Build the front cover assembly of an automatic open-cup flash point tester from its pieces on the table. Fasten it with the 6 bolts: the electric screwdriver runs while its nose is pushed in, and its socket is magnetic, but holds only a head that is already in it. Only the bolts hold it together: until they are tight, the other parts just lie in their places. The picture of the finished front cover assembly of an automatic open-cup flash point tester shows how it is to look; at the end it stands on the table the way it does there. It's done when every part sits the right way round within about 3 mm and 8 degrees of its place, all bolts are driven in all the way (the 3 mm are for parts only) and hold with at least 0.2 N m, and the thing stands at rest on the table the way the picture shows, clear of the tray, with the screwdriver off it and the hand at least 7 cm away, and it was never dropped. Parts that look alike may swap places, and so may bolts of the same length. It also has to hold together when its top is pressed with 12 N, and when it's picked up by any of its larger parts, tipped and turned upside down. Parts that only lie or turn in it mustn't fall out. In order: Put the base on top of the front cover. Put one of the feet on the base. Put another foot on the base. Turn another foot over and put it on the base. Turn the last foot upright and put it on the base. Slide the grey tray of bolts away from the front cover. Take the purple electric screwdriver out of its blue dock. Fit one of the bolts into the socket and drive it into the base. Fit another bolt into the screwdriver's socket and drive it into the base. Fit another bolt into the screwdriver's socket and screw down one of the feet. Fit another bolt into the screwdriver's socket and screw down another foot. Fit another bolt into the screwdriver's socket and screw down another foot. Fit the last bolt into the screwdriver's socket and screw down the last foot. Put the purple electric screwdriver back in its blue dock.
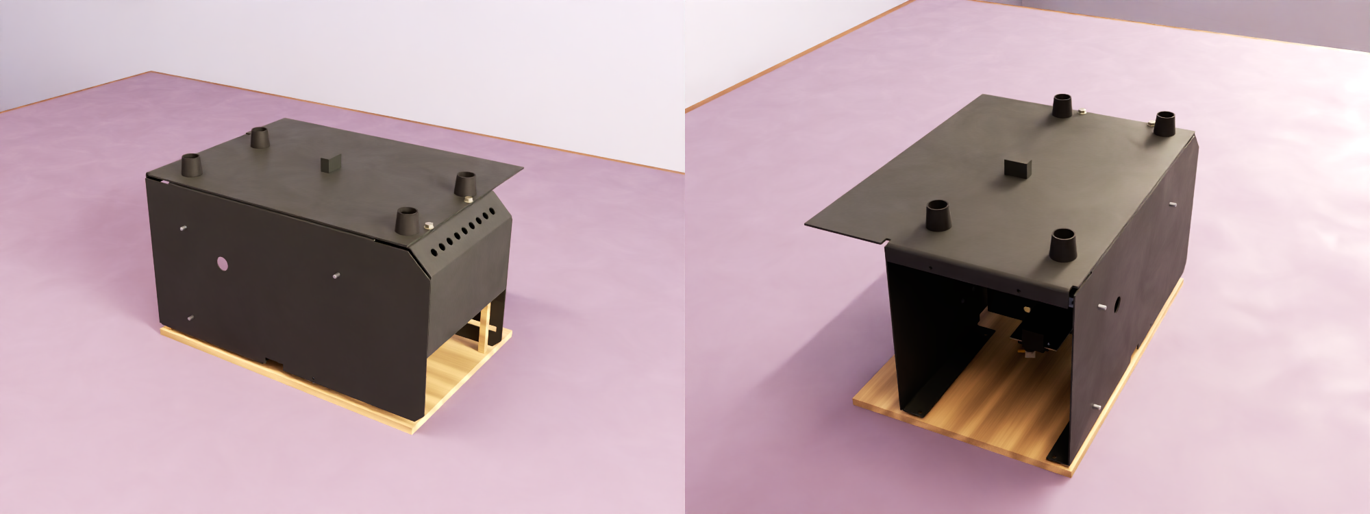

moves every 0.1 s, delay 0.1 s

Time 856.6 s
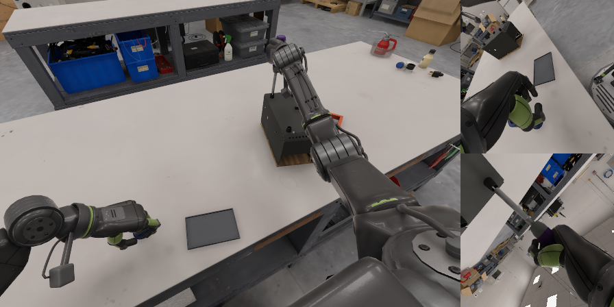C546 R551574447566510574426525563000t535564603i520539566m506537567r491532564l477535563e557585329 L445628302503600502415504448006t517468606i518438608m506456574r490460566l479461560e386600228 E474546

hold
R500499498
hold
R500500498
R500500498499501500500
R500498499
hold
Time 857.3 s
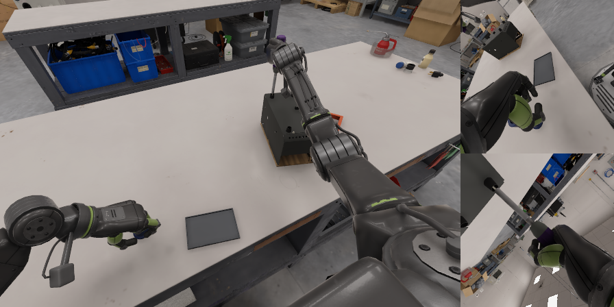C546 R551574447567510574427526563000t535564603i520539566m506537567r491532564l477535563e556585329 L445628302503600502415504448006t517468606i518438608m506456574r490460566l479461560e386600228 E474546

R499499499
hold
R499498498
R499497498
R499498498
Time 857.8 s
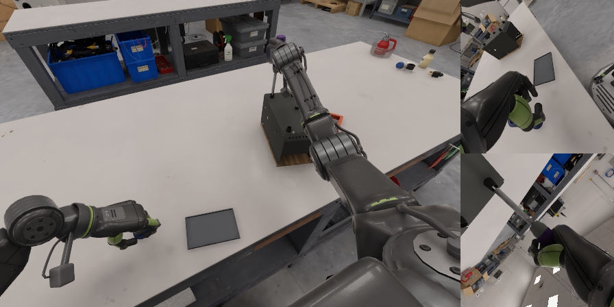C546 R551574447567510574427526563000t535564603i520539566m506537567r491532564l477535563e556585329 L445628302503600502415504448006t517468606i518438608m506456574r490460566l479461560e386600228 E474546

Ri500508492r498510488
R500496498
R501496497
hold
R500499499
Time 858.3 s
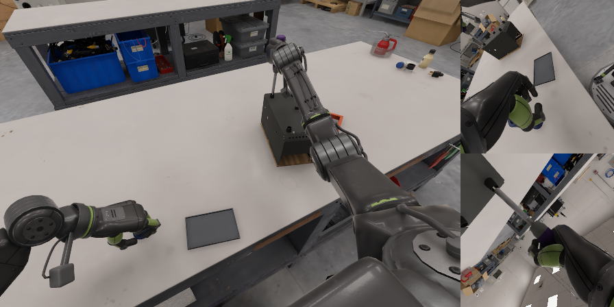C546 R551574447567510574427526563000t535564603i520539566m506537567r491532564l477535563e556585329 L445628302503600502415504448006t517468606i518438608m506456574r490460566l479461560e386600228 E474546

hold
R499499500
hold
R499499498i501508491
R499497497m499509490
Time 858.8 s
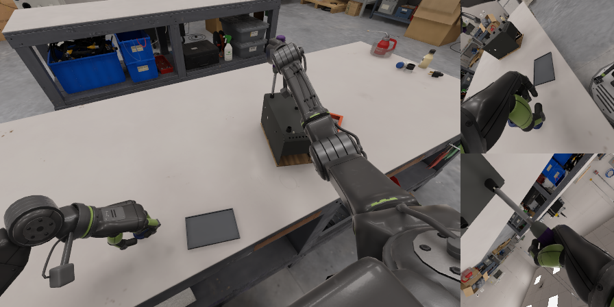C546 R551575447567510574427526563000t535564603i520539566m506537567r491532564l477535563e556585329 L445628302503600502415504448006t517468606i518438608m506456574r490460566l479461560e386600228 E474546

R500497497
R500498497
R500499498
R501498499
R501498499m500509490r499511489
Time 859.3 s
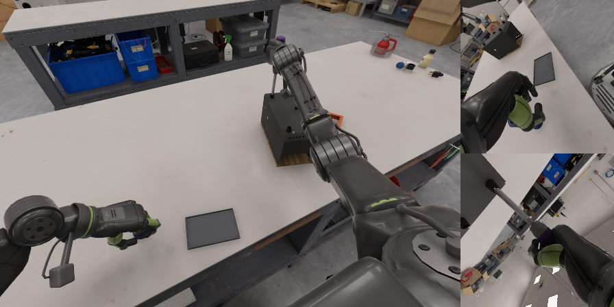C546 R551575447567510574427526563000t535564603i520539566m505537567r491532564l477535563e556585329 L445628302503600502415504448006t517468606i518438608m506456574r490460566l479461560e386600228 E474546

R500499498
R499500498
hold
R498499498
hold
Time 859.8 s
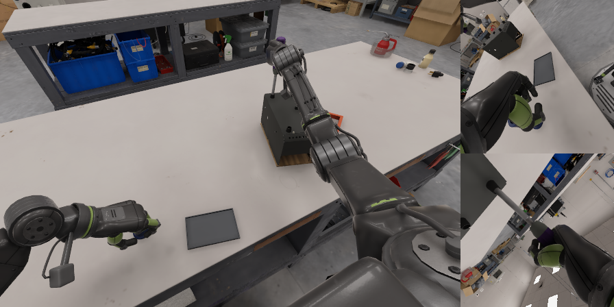C546 R551576447567510574427526563000t535564603i520539566m505537567r491532564l477535563e556586328 L445628302503600502415504448006t517468606i518438608m506456574r490460566l479461560e386600228 E474546

hold
hold
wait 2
Rm500509491
Re515490502
hold
